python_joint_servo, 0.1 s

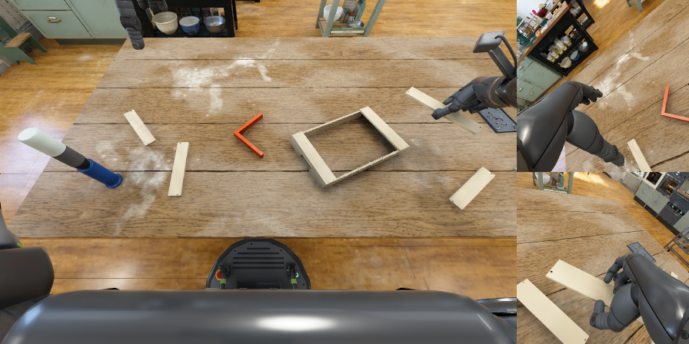R joints -7 105 11 109 61 -58 91, 512 -492 897, 23 13 -96, 65 -76 6, 20, tips 17 22 107, 17 69 108, 6 45 63, -10 43 56, -22 42 51. L joints 109 38 -51 107 74 -115 58, 481 170 1109, 0 0 -100, -100 0 0, 96, tips 15 12 123, 21 -106 124, 4 -106 125, -13 -107 122, -28 -104 102. Torso joints 179. Base. Head 0 53. Camera 147 -2 1240, 45 0 -89, 0 -100 0
right.servo_j([-0.131, 1.835, 0.195, 1.908, 1.073, -1.008, 1.594])
right.gripper.move(0.020)
right.move_thumb(0.017, 0.022, 0.107)
right.move_index(0.017, 0.069, 0.108)
right.move_middle(0.006, 0.045, 0.063)
right.move_ring(-0.010, 0.043, 0.056)
right.move_little(-0.022, 0.042, 0.051)
left.servo_j([1.911, 0.658, -0.896, 1.863, 1.293, -2.014, 1.017])
left.gripper.move(0.096)
left.move_thumb(0.015, 0.012, 0.123)
left.move_index(0.021, -0.106, 0.124)
left.move_middle(0.004, -0.106, 0.125)
left.move_ring(-0.013, -0.107, 0.122)
left.move_little(-0.028, -0.104, 0.102)
torso.move(0.179)
base.move(0.000, 0.000, 0.000)
head.move(0.001, 0.931)

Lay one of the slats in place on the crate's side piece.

right.servo_j([-0.389, 2.058, 0.324, 1.974, 1.055, -1.073, 1.959])
right.gripper.move(0.005)
right.move_thumb(0.017, 0.029, 0.104)
right.move_index(0.019, 0.060, 0.104)
right.move_ring(-0.011, 0.042, 0.057)
right.move_little(-0.021, 0.042, 0.051)
